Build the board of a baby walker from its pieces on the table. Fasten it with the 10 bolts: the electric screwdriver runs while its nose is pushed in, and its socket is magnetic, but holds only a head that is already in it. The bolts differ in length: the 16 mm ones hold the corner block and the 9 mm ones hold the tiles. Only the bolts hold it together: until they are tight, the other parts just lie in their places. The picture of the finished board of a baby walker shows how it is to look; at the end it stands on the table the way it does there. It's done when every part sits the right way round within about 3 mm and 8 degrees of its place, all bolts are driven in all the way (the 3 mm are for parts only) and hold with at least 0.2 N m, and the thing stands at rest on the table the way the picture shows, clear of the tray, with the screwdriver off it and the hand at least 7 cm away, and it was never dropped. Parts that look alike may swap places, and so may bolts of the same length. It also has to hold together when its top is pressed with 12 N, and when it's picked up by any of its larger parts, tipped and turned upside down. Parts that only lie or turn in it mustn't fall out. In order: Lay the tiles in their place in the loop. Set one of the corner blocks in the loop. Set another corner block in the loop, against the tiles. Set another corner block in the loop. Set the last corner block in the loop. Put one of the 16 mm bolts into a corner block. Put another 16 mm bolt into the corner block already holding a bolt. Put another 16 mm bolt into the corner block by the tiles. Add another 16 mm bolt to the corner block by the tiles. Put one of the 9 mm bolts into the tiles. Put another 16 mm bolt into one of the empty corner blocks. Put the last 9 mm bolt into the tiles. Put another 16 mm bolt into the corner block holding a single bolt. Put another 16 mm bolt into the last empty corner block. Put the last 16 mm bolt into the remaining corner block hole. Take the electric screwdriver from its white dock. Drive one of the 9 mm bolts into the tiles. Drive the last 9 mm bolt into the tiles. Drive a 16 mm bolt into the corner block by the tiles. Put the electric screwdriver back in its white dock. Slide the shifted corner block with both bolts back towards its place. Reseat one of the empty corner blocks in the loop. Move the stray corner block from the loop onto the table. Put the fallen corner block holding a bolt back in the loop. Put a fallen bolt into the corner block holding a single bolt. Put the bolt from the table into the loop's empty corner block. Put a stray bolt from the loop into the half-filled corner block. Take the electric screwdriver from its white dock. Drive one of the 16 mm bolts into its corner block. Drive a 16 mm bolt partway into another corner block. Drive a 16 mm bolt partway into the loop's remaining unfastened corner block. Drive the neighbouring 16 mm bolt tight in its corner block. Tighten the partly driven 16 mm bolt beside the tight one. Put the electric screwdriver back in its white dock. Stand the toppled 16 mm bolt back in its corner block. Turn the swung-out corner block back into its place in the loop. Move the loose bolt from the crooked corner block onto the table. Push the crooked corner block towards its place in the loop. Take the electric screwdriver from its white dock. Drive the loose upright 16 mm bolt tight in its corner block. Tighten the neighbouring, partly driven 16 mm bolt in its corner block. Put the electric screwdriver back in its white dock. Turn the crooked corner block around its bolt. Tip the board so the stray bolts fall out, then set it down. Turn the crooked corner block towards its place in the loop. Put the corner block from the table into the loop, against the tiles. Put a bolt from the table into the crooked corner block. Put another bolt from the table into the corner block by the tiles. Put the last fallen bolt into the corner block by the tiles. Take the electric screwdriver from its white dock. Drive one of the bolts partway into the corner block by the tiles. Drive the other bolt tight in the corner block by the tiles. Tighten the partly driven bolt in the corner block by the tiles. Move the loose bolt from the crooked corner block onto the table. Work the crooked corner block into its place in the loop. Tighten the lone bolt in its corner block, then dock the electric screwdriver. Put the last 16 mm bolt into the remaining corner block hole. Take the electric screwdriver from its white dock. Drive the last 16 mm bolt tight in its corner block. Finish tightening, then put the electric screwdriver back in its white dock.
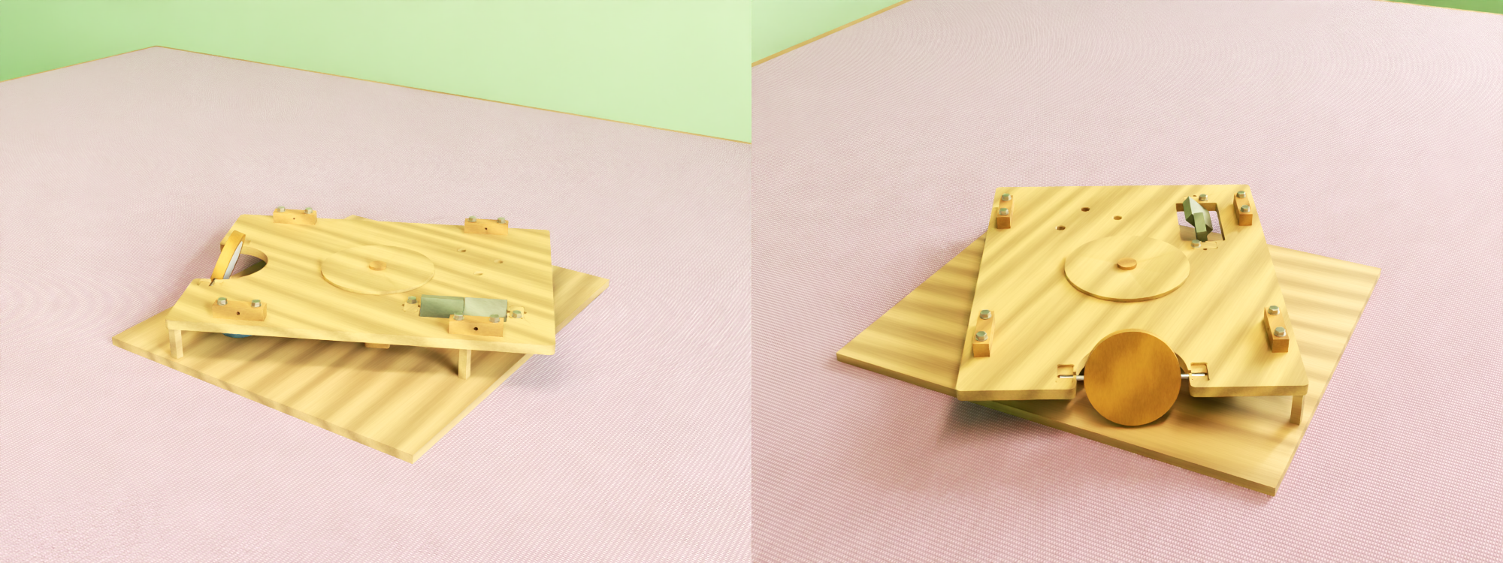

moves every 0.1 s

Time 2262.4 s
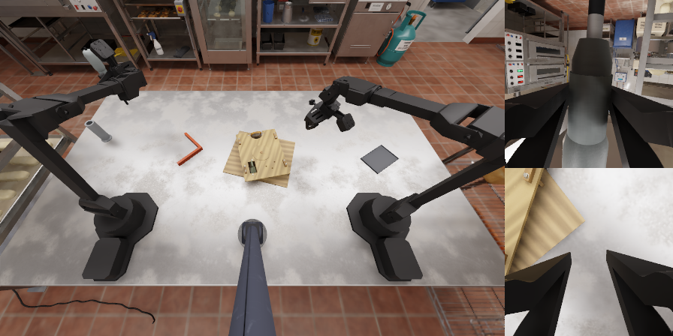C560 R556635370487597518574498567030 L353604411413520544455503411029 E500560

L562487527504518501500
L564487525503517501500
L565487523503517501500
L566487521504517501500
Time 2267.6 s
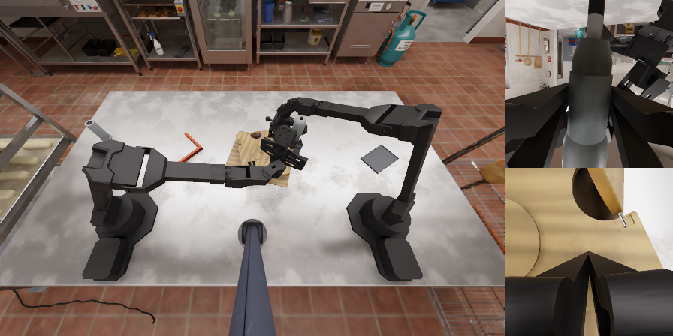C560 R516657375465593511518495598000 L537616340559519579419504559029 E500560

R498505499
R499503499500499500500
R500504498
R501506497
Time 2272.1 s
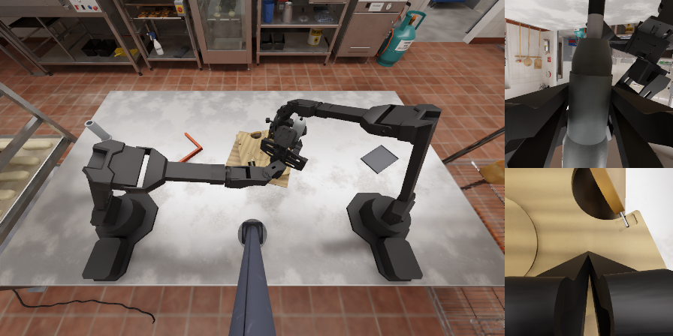C560 R516658375464593511518495598000 L537616340559519579419504559029 E500560

hold
hold
hold
hold
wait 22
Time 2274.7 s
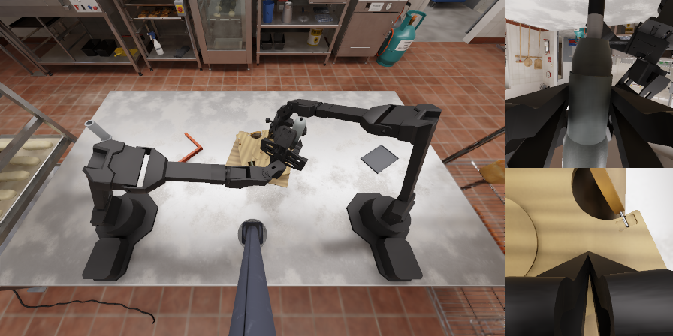C560 R516658375464593511518495598000 L537616340558519579419504559029 E500560

hold
hold
hold
hold
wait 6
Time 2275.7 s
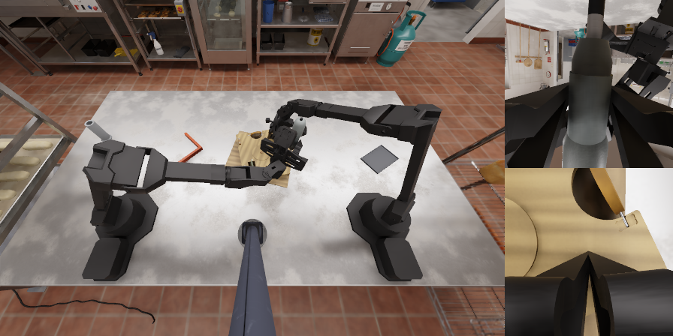C560 R516658375464593511518495598000 L537617340558519579419504559029 E500560

hold
hold
hold
hold
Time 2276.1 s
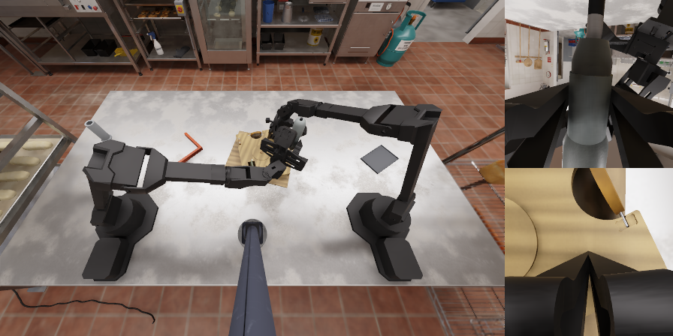C560 R516658375464593511518495598000 L537617340558519579419504559029 E500560

hold
hold
hold
hold
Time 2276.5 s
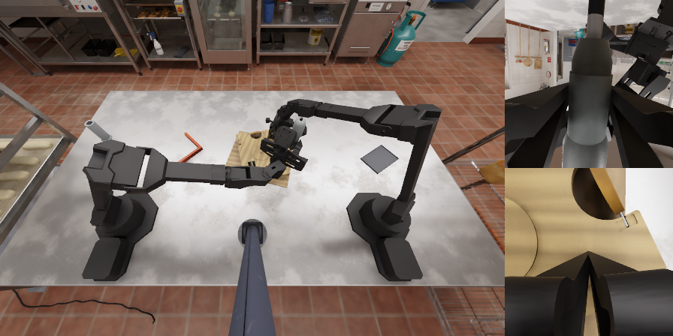C560 R516658375464593512518495598000 L537617340558519579419504559029 E500560

hold
hold
hold
hold
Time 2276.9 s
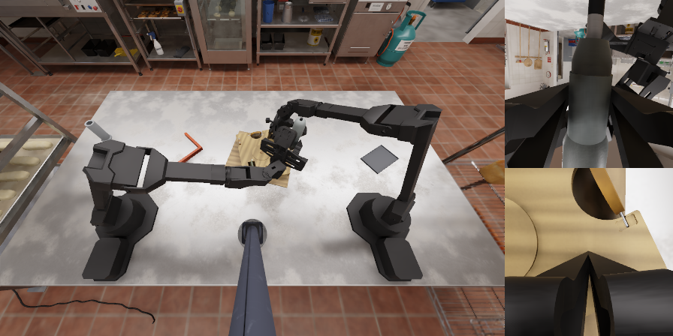C560 R516658375464593512518495598000 L537617340558519579419504559029 E500560

hold
hold
hold
hold
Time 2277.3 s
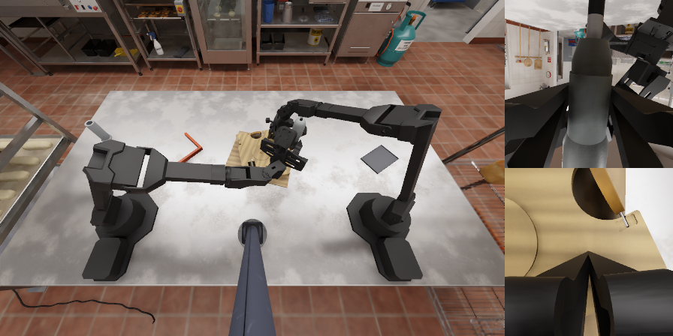C560 R516658375464593512518495598000 L537617340558519579419504559029 E500560

hold
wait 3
L504483502500500499500
L509483505499500502500
L512482506499500503500
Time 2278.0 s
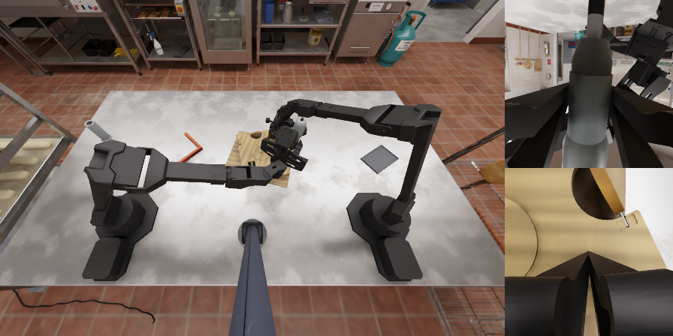C560 R516658375464593512518495598000 L538617340558521579419502559029 E500560

L511483507499500501500
L507485505499500499500
L503488504500500499500
L502489502
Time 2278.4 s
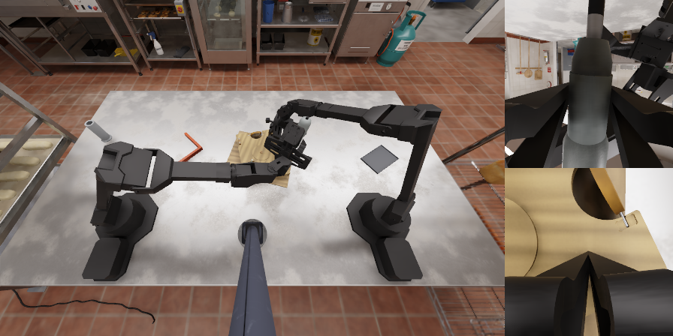C560 R516658375464593512518495598000 L540618341557526578419499559029 E500560

L502488502
L502488502
L502487502
hold
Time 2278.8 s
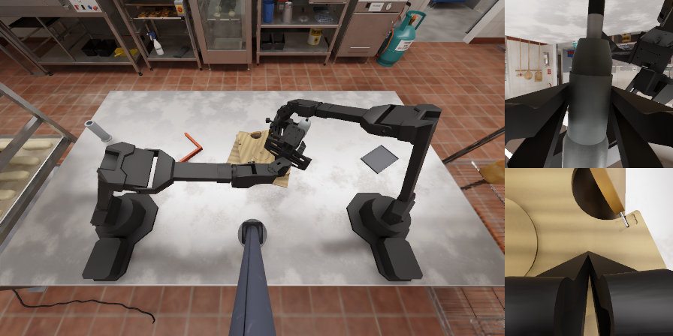C560 R516658375464593512518495598000 L540619341556527578419499559029 E500560

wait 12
L501483502
hold
hold
hold
hold
hold
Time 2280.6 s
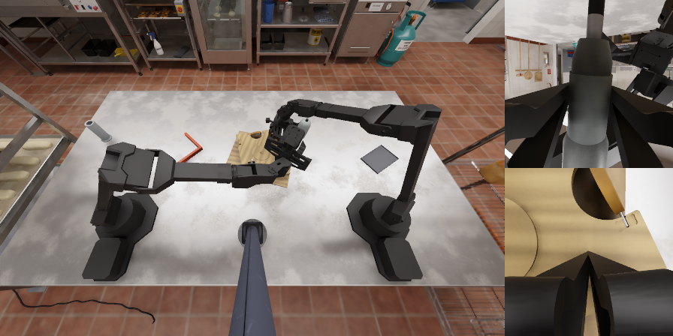C560 R516658375464593512518495598000 L540620341556527578419499559029 E500560

hold
hold
hold
hold
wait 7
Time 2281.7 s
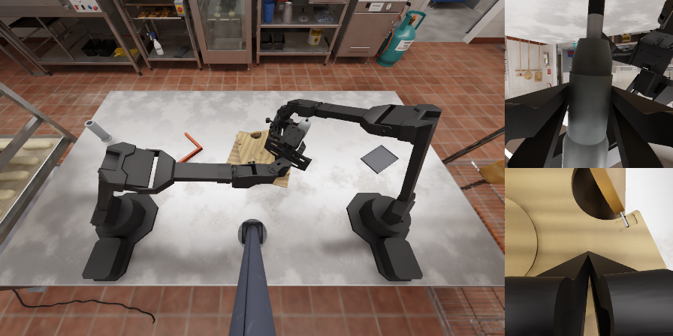C560 R516658375464593512518495598000 L540620341556527578419499559029 E500560

hold
hold
hold
hold
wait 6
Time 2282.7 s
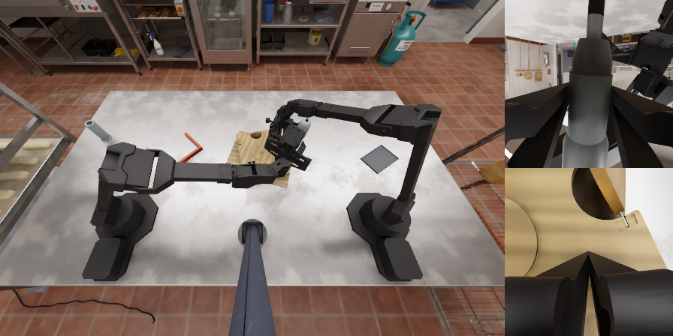C560 R516658375464593512518495598000 L540620341556527578419499559029 E500560

L501481502
L498471501502500494500
L495458499503500491500
L492449498504499489500
L489442496504499487500
L488442495505499487500
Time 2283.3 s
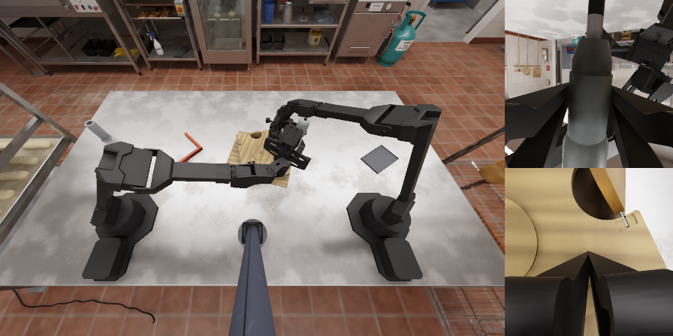C560 R516658375464593512518495598000 L539617341557523579418501558029 E500560

L490452495504500488500
L494472496504500492500
L497488497503500496500
L498490498
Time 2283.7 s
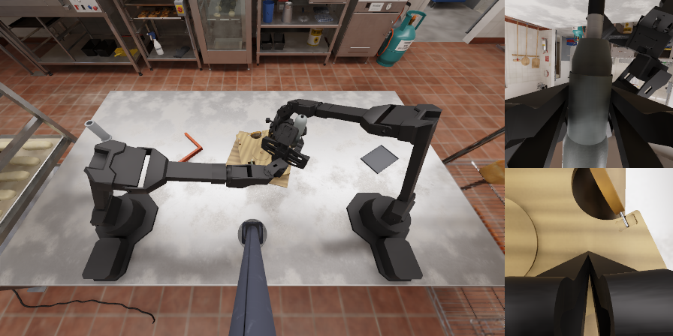C560 R516658375464593512518495598000 L538614340557519580418505558029 E500560

L499489498
L500488499
hold
hold
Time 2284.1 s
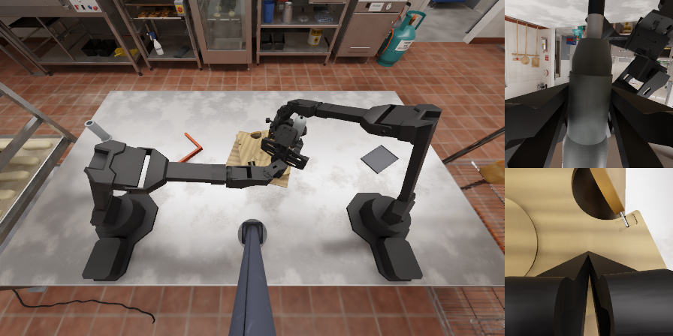C560 R516658375464593512518495598000 L537615340557519580418505558029 E500560

hold
hold
hold
hold
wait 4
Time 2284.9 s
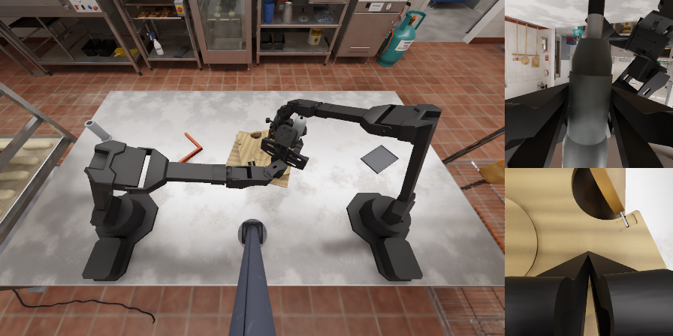C560 R516658375464593512518495598000 L537615340557519580418505558029 E500560

hold
hold
hold
hold
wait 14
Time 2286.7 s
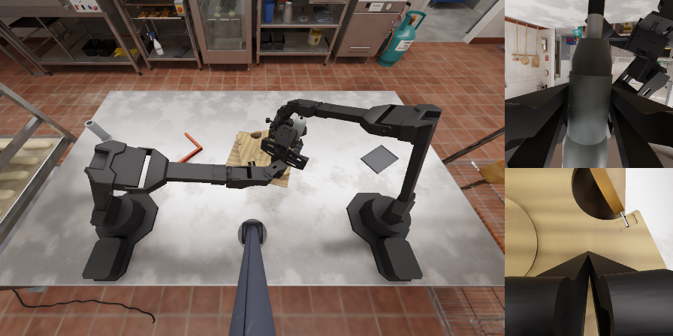C560 R516658375464593512518495598000 L537615340557519580418505558029 E500560

hold
hold
hold
hold
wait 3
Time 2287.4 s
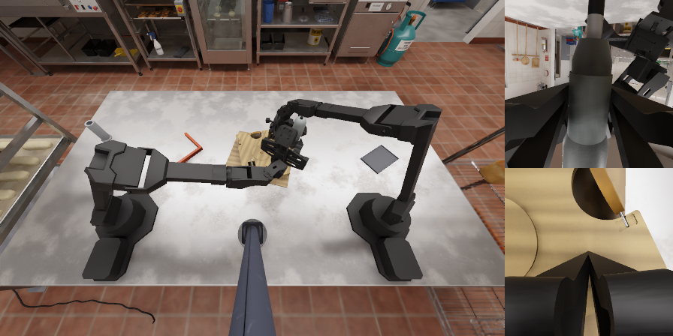C560 R516658375464593512518495598000 L537615340557519580418505558029 E500560

hold
hold
hold
hold
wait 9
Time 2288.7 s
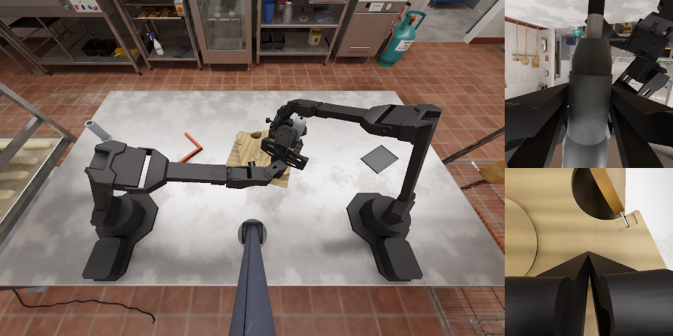C560 R516658375464593512518495598000 L537616340557519580418505558029 E500560

hold
hold
hold
hold
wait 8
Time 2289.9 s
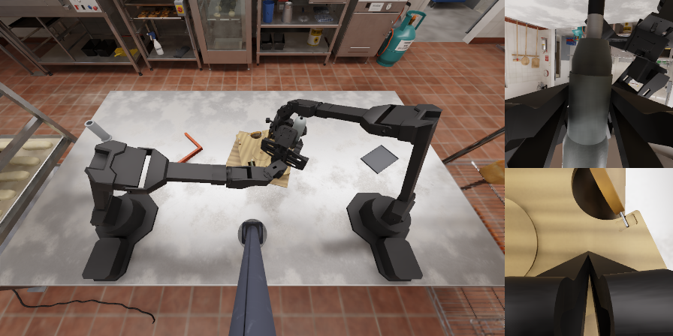C560 R516658375464593512518495598000 L537616340557519580418505558029 E500560

hold
hold
hold
hold
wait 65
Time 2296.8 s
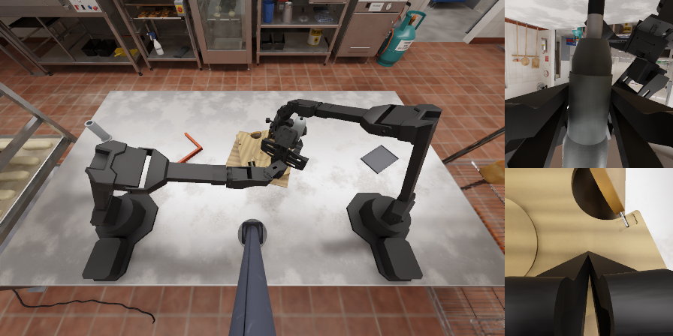C560 R516658375464593512518495598000 L537616340557519580418504558029 E500560

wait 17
R501503498499499499500 L499474499502500496500
R499493500501500501500 L497459499502500494500
R498483502502500502500 L489453498501497493500
R496473503503500503500 L477454497500494493500
R496462503504500504500 L463456494499490493500
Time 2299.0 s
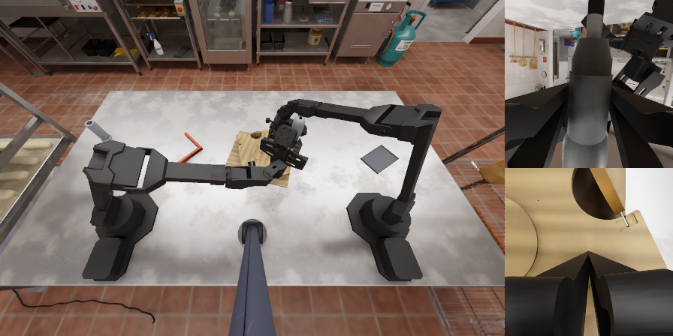C560 R516657375464593511518495598000 L535614340555519581417504555029 E500560

R494451501 L450464492499486494500
R492446492504498504500 L443471490499484495500
R489452477503495503500 L438474490500483495500
R486465463502491502500 L437475489501484495500
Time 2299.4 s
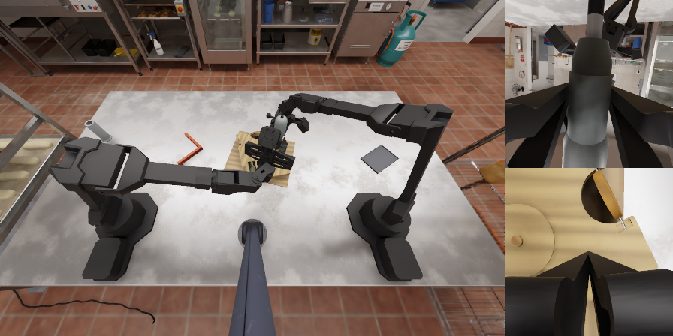C560 R516649373464593511517495598000 L520613337541521589409506541029 E500560

R483479455502490502500 L437475490502484496500
R486498459501491502500 L440475491502485496500
R491514472501494501500 L447477492502487496500
R496519487501497501500 L457481493502490496500
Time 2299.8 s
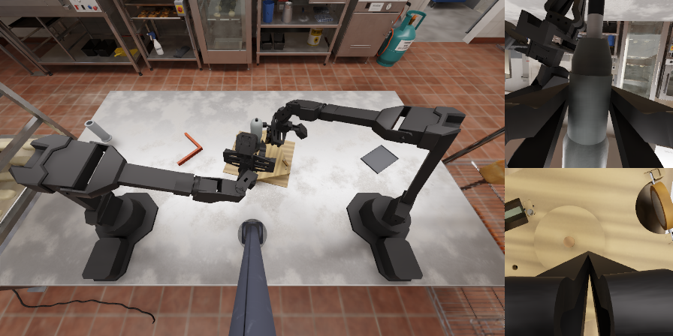C560 R511650359464593507507495600000 L502612334526520594403505525029 E500560

R499517497 L468486495502493496500
R499515500 L480493496502496497500
R499511500 L490501497502498498500
R499506500 L497502498502500498500
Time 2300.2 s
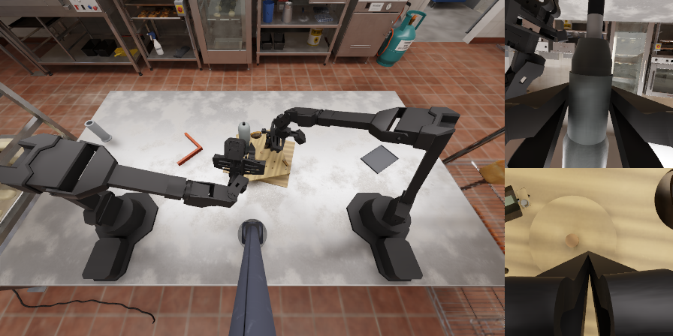C560 R511656359464593507506495600000 L494614333520520596402504519029 E500560

R500504499500500501500 L500500498
R501502499500500500500
R501503499 L501494499502501499500
R502505498499500499500
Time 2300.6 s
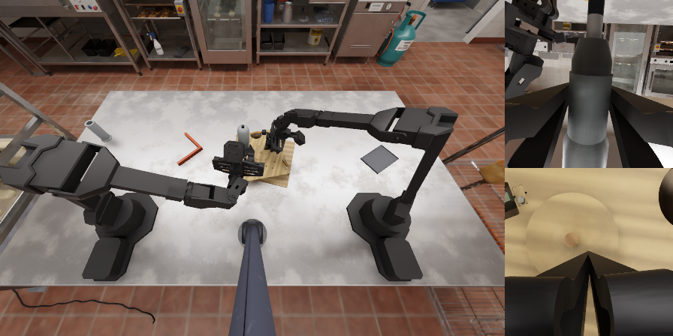C560 R511657358464593507506495600000 L494616333520520596402504519029 E500560

R503507498
R504508498499500498500
hold
hold
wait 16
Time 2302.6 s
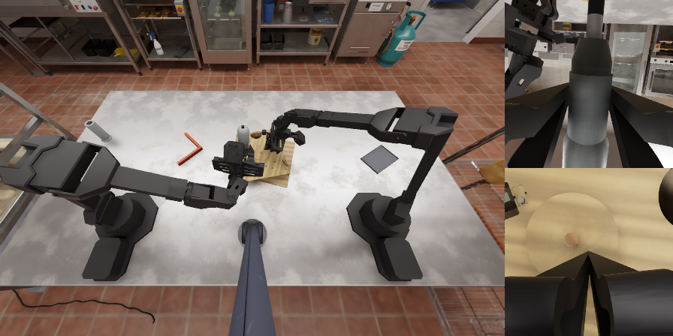C560 R511657358463593507507495600000 L494617333520520596402504519029 E500560

hold
hold
hold
hold
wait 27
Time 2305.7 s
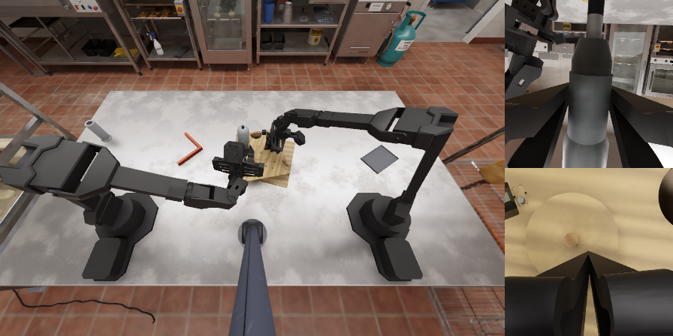C560 R511657358463593507507495600000 L494617333520520596402504519029 E500560

hold
hold
hold
hold
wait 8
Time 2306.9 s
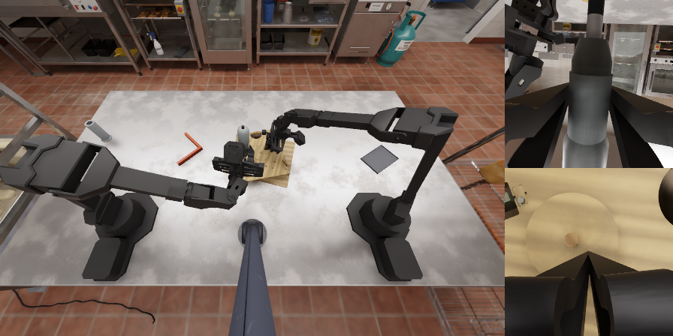C560 R511657358463593507507495600000 L494617333520520596402504519029 E500560

hold
hold
hold
hold
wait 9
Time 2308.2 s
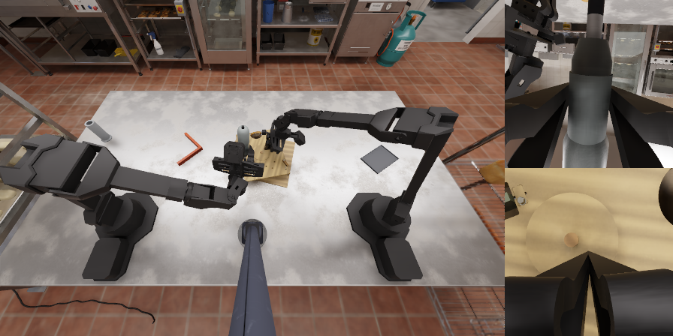C560 R511657358463593507507495600000 L494617333520520596402504519029 E500560

hold
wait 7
L502489500
L502485505498501496500
L502481511494501495500
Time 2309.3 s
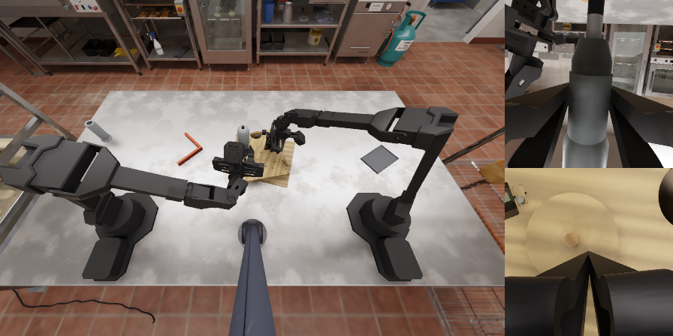C560 R511657358463593507507495600000 L494617333520520596402504519029 E500560

L502479514492500494500
L501476514493500493500
L501481510496500495500
L502490504498501497500
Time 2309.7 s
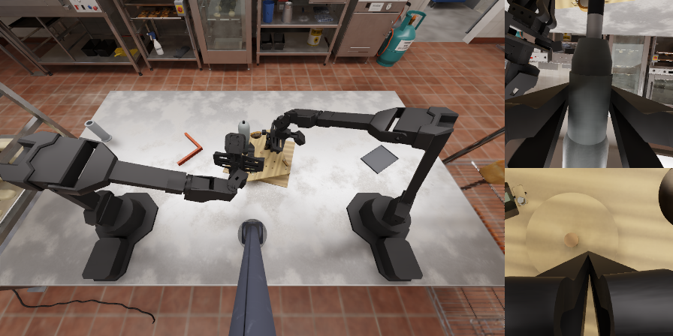C560 R511657358463593507507495600000 L494618337520528594402505519029 E500560

L502492501500501498500
L502491500
L502492500
L502493500
L502494500
hold
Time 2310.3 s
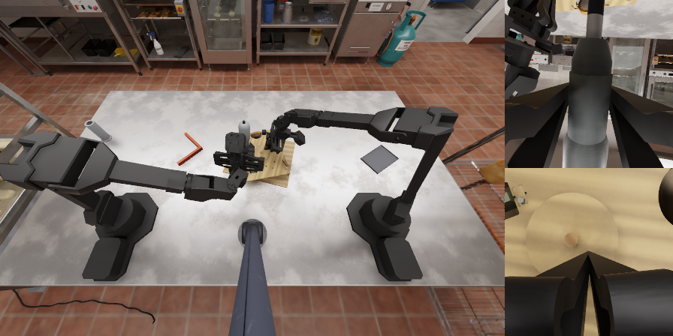C560 R511657358463593507507495600000 L494619337520529594402505519029 E500560

L502494500
hold
hold
hold
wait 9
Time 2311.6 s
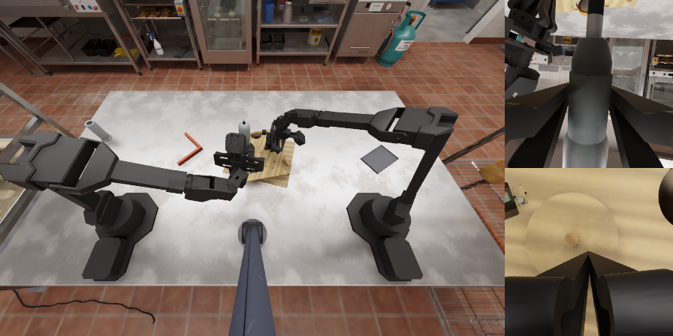C560 R511657358463593507507495600000 L494619337520530593402505519029 E500560

hold
hold
hold
hold
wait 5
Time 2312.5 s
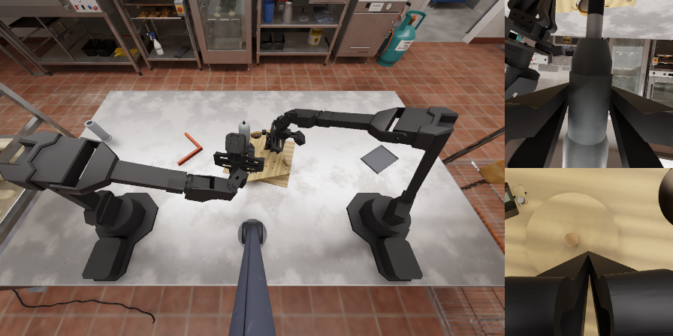C560 R511657358463593507507495600000 L494619337520530593402505519029 E500560

hold
hold
hold
hold
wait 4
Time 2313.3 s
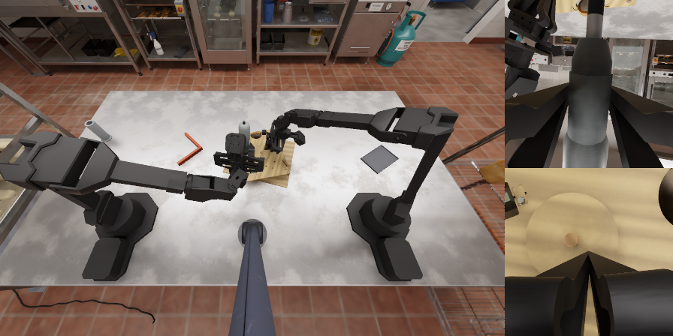C560 R511657358463593507507495600000 L494619337520530593402505519029 E500560

hold
hold
hold
hold
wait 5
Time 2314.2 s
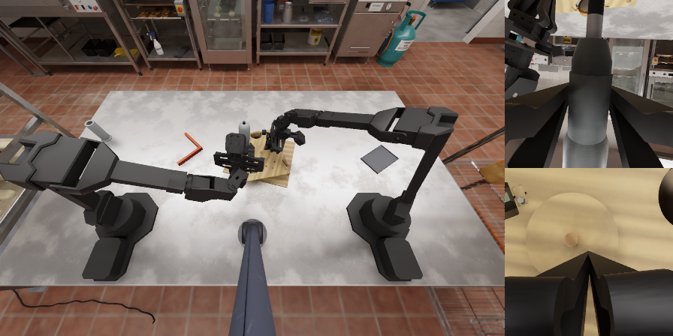C560 R511657358463593507507495600000 L494619337520530593402505519029 E500560

hold
hold
hold
hold
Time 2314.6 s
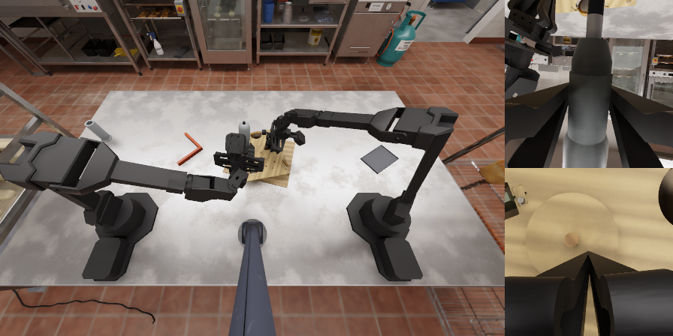C560 R511657358463593507507495600000 L494619337520530593402505519029 E500560

hold
L502492500
L501493499
L501494499
L501495499
L502496499
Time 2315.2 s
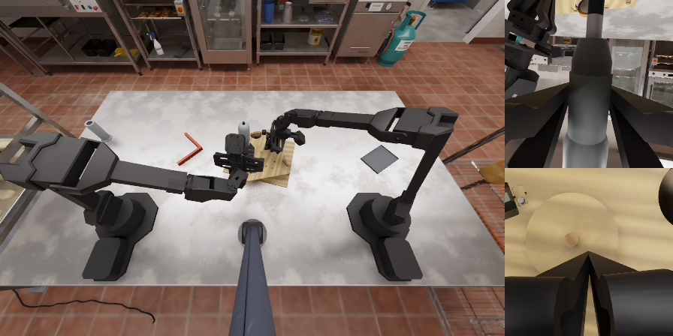C560 R511657358463593507507495600000 L494620337520530593402505519029 E500560

hold
L502495499
L502495499
hold
